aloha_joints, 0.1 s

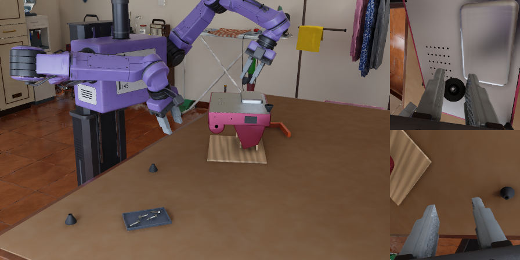R joints 117 59 68 118 -38 -77 -108, 434 -130 157, -4 43 -90, 1 -90 -43, 44. L joints 149 21 21 83 26 -105 -22, 493 197 265, -30 -31 -90, 87 31 -39, 28. Torso joints 646. Base. Camera 1325 -1069 587, -61 72 -33, 76 65 1
[2.592, 0.372, 0.360, 1.443, 0.452, -1.829, -0.388, 0.30, 2.037, 1.024, 1.180, 2.052, -0.661, -1.348, -1.892, 0.47, 0.646, 0.000, 0.000, 0.000]

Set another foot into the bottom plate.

[2.646, 0.259, 0.270, 1.458, 0.293, -1.880, -0.339, 0.25, 2.071, 0.989, 1.084, 2.165, -0.858, -1.449, -1.818, 0.47, 0.645, 0.000, 0.000, 0.000]
